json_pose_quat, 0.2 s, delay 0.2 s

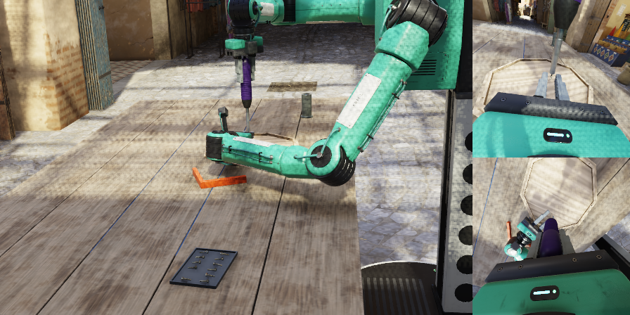R 543 -28 255, 0 0 -100, -71 -70 0, 33. L 545 -17 75, -26 -96 -12, -97 26 0, 16. Base. Camera 268 1773 589, 17 -94 -31, -99 -16 -5
{"right": {"position": [0.543, -0.028, 0.255], "rotation": [0.000, 0.923, -0.385, -0.002], "gripper": 0.033}, "left": {"position": [0.545, -0.017, 0.075], "rotation": [0.526, 0.454, -0.595, 0.404], "gripper": 0.016}, "base": [0.000, 0.000, 0.000]}

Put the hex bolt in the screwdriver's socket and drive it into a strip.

{"right": {"position": [0.543, -0.028, 0.256], "rotation": [0.000, 0.923, -0.384, -0.001], "gripper": 0.023}, "left": {"position": [0.545, -0.015, 0.075], "rotation": [0.519, 0.459, -0.600, 0.399]}}
